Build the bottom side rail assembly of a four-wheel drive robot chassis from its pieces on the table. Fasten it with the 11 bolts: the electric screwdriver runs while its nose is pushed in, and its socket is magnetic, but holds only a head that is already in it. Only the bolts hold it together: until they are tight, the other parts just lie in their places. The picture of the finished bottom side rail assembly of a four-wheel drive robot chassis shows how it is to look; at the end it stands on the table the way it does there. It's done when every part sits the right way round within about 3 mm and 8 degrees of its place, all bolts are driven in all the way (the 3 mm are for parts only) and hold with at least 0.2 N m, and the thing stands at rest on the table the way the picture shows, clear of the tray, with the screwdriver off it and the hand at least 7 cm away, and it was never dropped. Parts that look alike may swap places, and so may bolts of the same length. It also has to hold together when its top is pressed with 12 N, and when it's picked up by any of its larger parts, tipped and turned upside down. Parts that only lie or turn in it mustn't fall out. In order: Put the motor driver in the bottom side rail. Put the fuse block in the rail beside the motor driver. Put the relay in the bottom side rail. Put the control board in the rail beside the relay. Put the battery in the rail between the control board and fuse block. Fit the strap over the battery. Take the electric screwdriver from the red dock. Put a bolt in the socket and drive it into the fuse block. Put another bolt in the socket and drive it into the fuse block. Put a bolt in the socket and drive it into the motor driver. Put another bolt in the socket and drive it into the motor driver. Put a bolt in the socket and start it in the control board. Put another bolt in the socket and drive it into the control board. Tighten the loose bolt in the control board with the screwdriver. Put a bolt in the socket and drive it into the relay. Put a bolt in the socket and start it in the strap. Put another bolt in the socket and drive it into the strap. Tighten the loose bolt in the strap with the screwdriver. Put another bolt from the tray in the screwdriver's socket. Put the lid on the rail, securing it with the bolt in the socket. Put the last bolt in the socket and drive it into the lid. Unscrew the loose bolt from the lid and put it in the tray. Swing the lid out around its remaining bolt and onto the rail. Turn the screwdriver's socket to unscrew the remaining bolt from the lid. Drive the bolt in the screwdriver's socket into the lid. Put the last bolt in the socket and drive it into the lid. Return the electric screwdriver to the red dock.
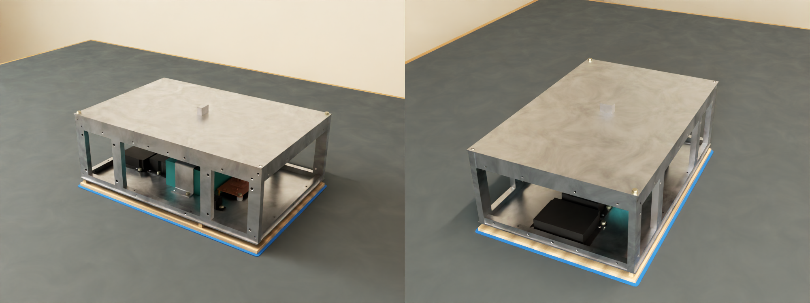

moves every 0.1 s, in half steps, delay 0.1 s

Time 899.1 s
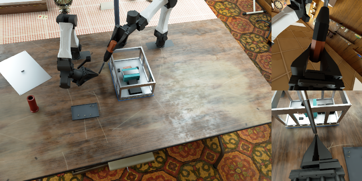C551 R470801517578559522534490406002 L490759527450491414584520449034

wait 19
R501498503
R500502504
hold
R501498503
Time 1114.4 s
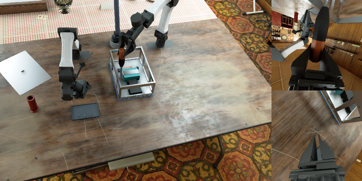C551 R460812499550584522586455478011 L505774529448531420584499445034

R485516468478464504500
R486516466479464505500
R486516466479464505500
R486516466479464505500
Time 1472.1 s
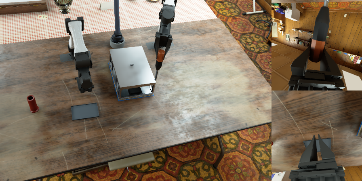C551 R452808498497600499596503528011 L555749506490530405599500489034

hold
L497464487
hold
hold
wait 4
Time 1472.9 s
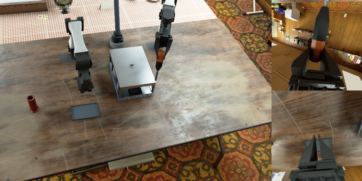C551 R452808498497600499596503528011 L555749506490530405599500489034

hold
hold
hold
hold
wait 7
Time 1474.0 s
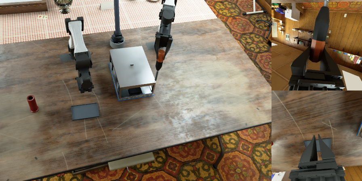C551 R452808498497600499596503528011 L555749506490530405599500489034

L496464487
L493464487
L492464489
L490464488
hold
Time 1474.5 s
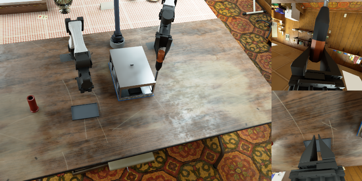C551 R452808498497600499596503528011 L555750505490530405599500489034

L495464488
L499464488
L502466487
L502464487
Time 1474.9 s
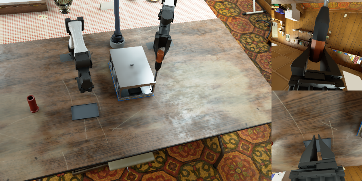C551 R452808498497600499596503528011 L554750505490530405599500489034

L502462487
hold
L501462489
hold
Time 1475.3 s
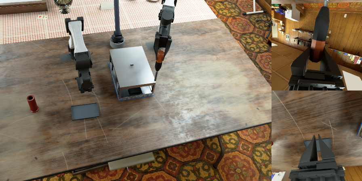C551 R452808498497600499596503528011 L555751505490530405599500489034

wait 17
L499460488
hold
hold
hold
L497462487
L497464487
L496466489
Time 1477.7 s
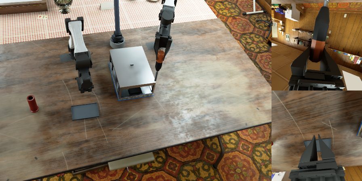C551 R452808498497600499596503528011 L555751505490530405599500489034

L496468489
hold
hold
hold
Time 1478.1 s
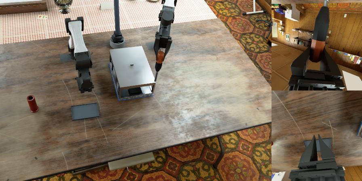C551 R452808498497600499596503528011 L555752505490530405599500489034

hold
hold
hold
hold
hold
hold
hold
hold
hold
hold
hold
hold
hold
hold
hold
hold
hold
hold
hold
hold
hold
L498462486
hold
hold
L497464487
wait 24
L497468487487500503500
L497476492490500502500
L498498499500500500500
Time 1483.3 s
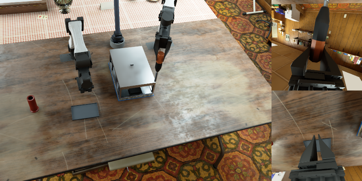C551 R452808498497600499596503528011 L555752505490530405599500489034

L499526511510500498500
L503558526524500497500
L505588538538500497500
L505602547546500494500
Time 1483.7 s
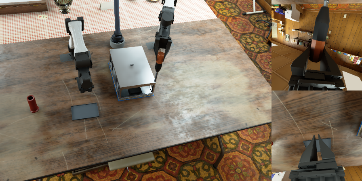C551 R452808498497600499596503528011 L555752505490531405599500490034

L505608556550500494500
L509606558550500494500
hold
L507604557
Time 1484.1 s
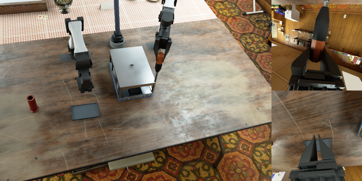C551 R452808498497600499596503528011 L555753505490531405599500490034

hold
L507602557
L507602557
L507602557
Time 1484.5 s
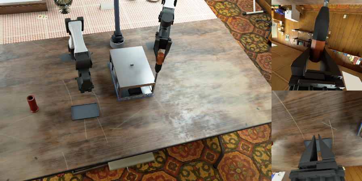C551 R452808498497600499596503528011 L555754505490531405599500490034

L505602556
hold
L509600558
hold
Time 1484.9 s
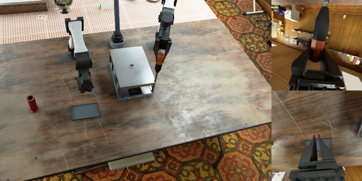C551 R452808498497600499596503528011 L555754505491531405600500490034

hold
L507600557
L505600556
hold
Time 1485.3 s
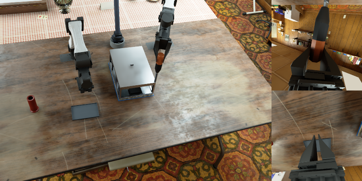C551 R452808498497600499596503528011 L555754505490531405600500490034

hold
hold
L507602557
hold
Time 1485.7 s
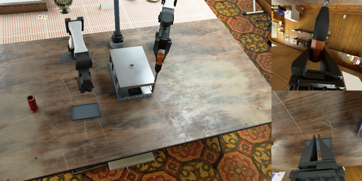C551 R452808498497600499596503528011 L555754505491531405599500490034

L504602558
hold
hold
hold
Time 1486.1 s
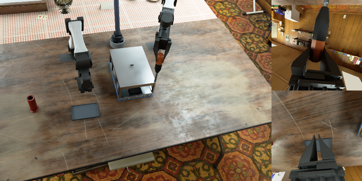C551 R452808498497600499596503528011 L555754505490531405599500490034

hold
hold
hold
hold
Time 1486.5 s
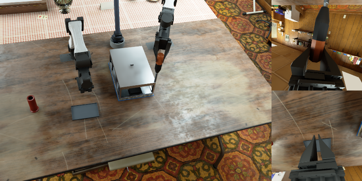C551 R452808498497600499596503528011 L555754505490531405599500490034

L509602558
hold
hold
L507602557
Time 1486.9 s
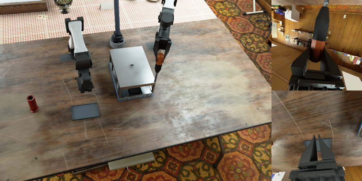C551 R452808498497600499596503528011 L555754505490531405599500490034

hold
hold
hold
hold
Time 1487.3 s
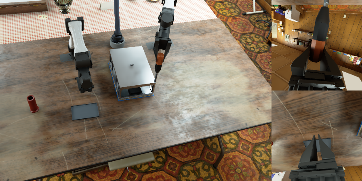C551 R452808498497600499596503528011 L555754505490531405599500490034

hold
hold
L507604557
hold
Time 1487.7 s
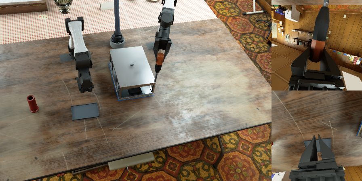C551 R452808498497600499596503528011 L555754505490531405599500490034

hold
hold
hold
hold
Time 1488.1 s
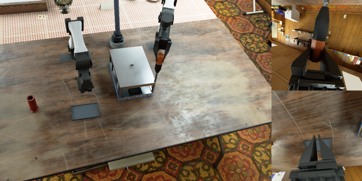C551 R452808498497600499596503528011 L555754505490531405599500490034

hold
hold
hold
hold
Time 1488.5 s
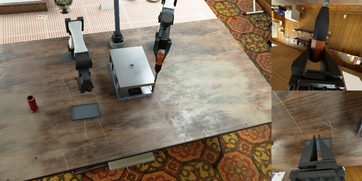C551 R452808498497600499596503528011 L555754505490531405599500490034

hold
hold
hold
hold
